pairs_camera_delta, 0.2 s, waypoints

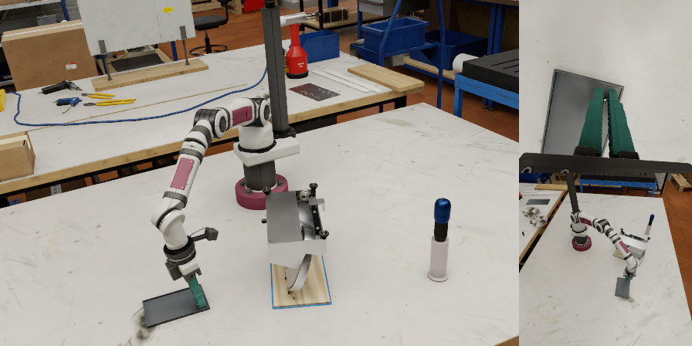R -141 302 1223, 22 84 50, 48 35 -81, 6. Camera 818, -10 -89 -45

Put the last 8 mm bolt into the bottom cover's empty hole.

position x=+0 y=-7 z=-3 rotation rx=+0.2 ry=+0.2 rz=-0.4 grip=-6
